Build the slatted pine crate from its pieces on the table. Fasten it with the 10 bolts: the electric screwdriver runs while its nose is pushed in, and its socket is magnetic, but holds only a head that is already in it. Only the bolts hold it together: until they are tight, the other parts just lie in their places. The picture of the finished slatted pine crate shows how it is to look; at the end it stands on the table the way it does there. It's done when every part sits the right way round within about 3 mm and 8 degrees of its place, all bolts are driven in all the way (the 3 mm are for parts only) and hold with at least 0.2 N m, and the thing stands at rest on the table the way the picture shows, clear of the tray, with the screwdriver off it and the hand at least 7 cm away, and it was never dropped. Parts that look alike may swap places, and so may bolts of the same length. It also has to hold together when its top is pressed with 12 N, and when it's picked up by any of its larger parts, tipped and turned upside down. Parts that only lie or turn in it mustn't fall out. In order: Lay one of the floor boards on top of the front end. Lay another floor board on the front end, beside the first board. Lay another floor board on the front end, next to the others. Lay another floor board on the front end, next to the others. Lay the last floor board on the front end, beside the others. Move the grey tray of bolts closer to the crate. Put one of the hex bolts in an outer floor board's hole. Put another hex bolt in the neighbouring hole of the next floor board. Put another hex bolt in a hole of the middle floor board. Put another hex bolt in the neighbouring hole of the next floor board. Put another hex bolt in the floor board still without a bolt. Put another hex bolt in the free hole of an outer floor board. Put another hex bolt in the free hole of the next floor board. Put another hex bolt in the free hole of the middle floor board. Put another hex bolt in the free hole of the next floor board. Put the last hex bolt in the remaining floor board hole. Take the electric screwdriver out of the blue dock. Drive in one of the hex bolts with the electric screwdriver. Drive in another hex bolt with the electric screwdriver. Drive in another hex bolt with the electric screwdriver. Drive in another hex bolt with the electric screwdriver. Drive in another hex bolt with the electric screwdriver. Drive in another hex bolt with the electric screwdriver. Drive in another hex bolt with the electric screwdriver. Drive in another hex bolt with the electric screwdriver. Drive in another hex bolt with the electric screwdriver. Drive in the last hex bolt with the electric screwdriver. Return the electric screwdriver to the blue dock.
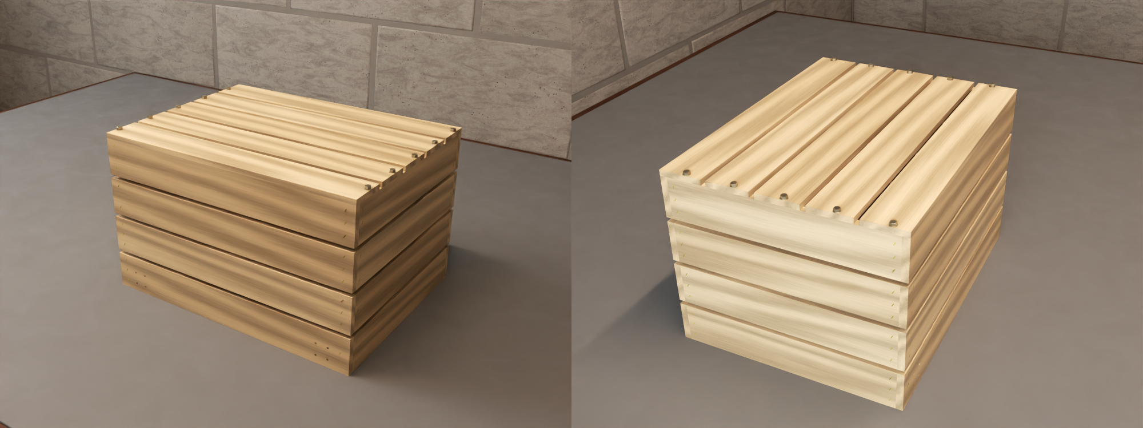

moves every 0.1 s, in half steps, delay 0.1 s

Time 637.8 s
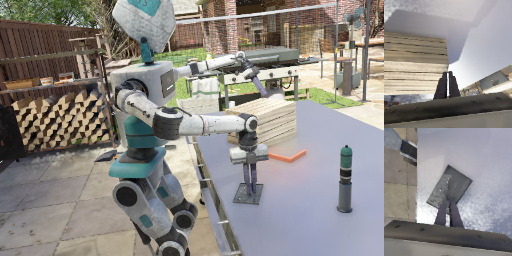C516 R533645519500600501600500507009e469562483 L592598717545584469557499582006e488552734

L500510500
L500510500
L500512500
L500514500
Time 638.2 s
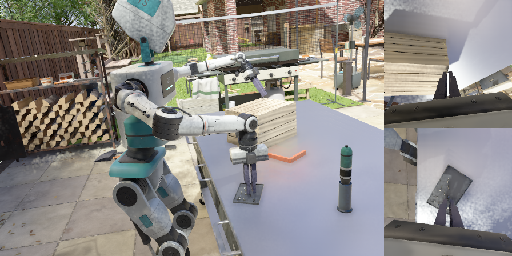C516 R533645518500600501600500507009e469562483 L592599717546583469557499582006e487553734

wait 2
L502512500
hold
L500512498
L500512500
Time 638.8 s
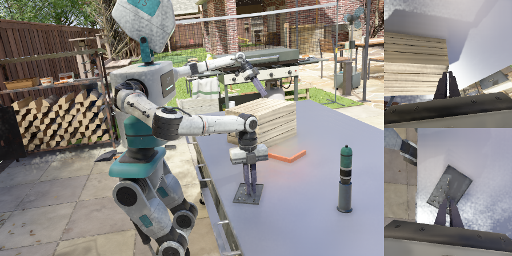C516 R533645518500600501600500507009e469562483 L592599717546583469557499582006e487553735

hold
hold
L502514502
hold
L500514500
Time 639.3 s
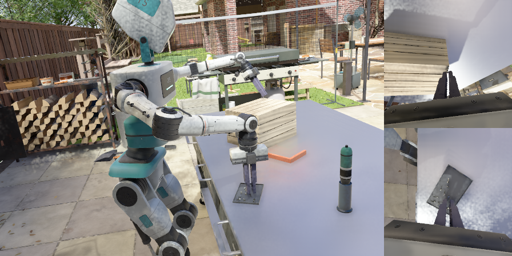C516 R533645518500600501600500507009e469562483 L592599717546583469557499582006e487553734

L500512500
hold
hold
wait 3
Le505526495
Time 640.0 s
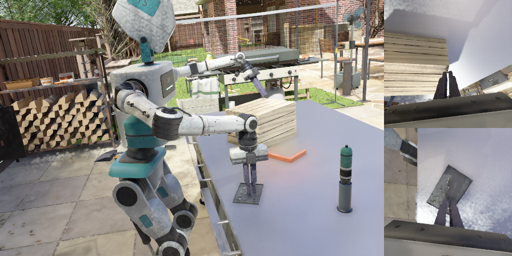C516 R533645518500600501600500507009e469562483 L592599717546583469557499582006e487553735

hold
hold
hold
hold
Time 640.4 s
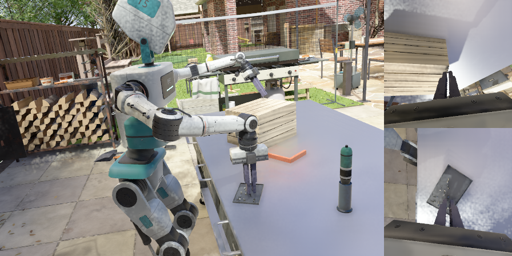C516 R533645518500600501600500507009e468562483 L592599717546583469557499582006e488556734

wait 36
L500514500
L500512500
hold
L500510500
L500510502
hold
L502508500
hold
hold
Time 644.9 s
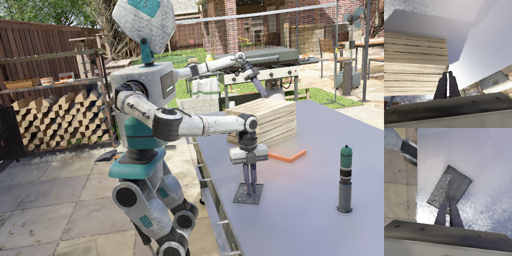C516 R533645518500600501600500507009e468562483 L592599717546583469557499582006e488556734

L502508498
L500508498
hold
L498508498
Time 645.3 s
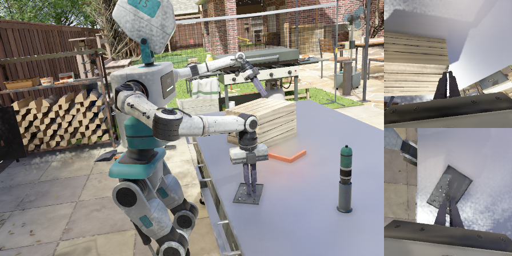C516 R533645518500600501600500507009e468562483 L592599717546583469557498582006e488556734

L496508499
L496508501
L495508503
hold
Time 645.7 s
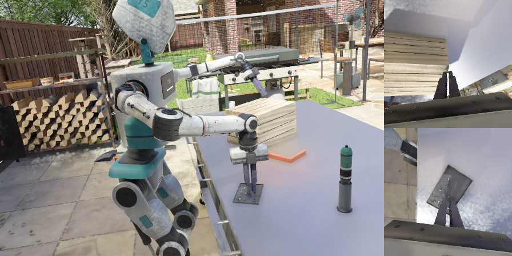C516 R533645518500600501600500507009e468562483 L592599717547583469557498582006e487556734

L497510505
L497510507
hold
L499510506
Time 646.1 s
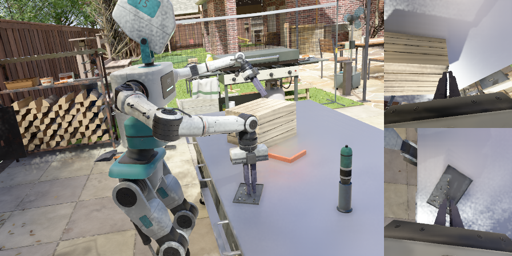C516 R533645518500600501600500507009e468562483 L592599717546583469557499582006e487556734

hold
L501508506
L503508505
L502510502
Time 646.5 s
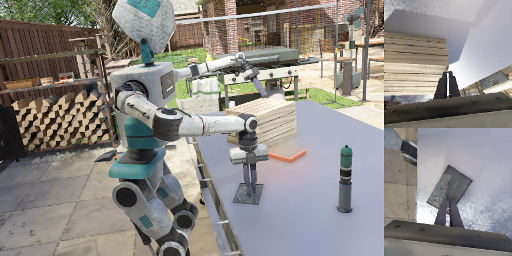C516 R533645518500600501600500507009e468562483 L592599717546583469558499582006e488556734

hold
L502508500
L502508498
L501508494
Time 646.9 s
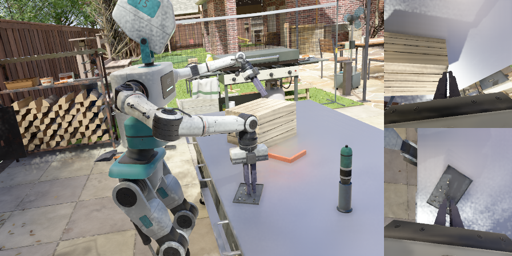C516 R533645518500600501600500507009e468562483 L592599717546583469557499582006e488556734

hold
hold
L500500498
L500504500
L500506500
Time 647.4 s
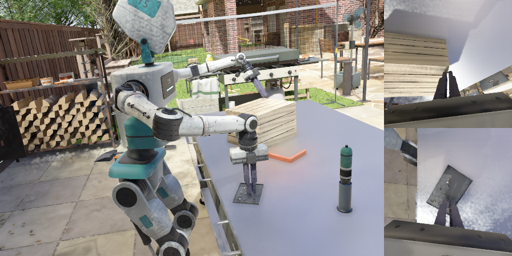C516 R533645519500600501600500507009e468562483 L592600717546584470557499582006e488556734

L500506500
L500506500
hold
L500508498
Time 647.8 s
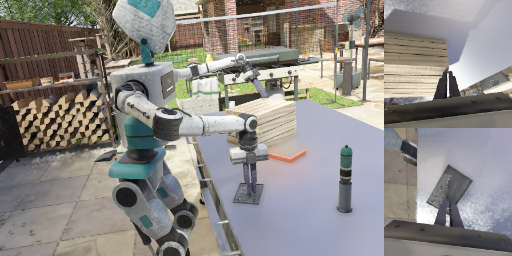C516 R533645518500600501600500507009e468562483 L592601717546584469557499582006e488556734

hold
L500510500
L500510500502500502500
hold
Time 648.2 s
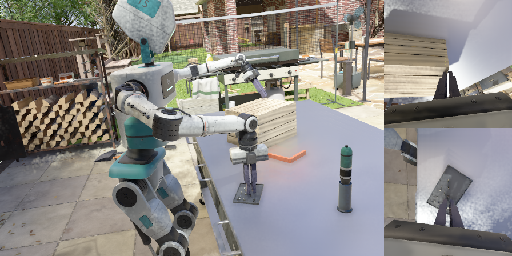C516 R533645518500600501600500507009e468562483 L592601717546583469557498582006e488556734

L500508500
L500508502
L502502500500500500500
hold
hold
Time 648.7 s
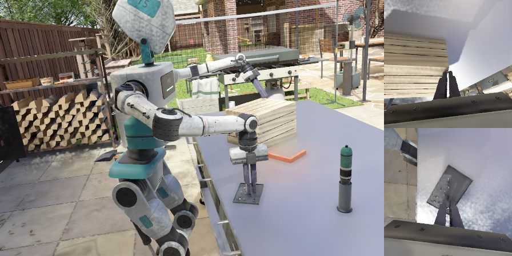C516 R533645518500600501600500507009e468562483 L592601717546584470557498582006e488556734

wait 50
R500502500
R500512500500504500500
R498520498500508500500
R498520498
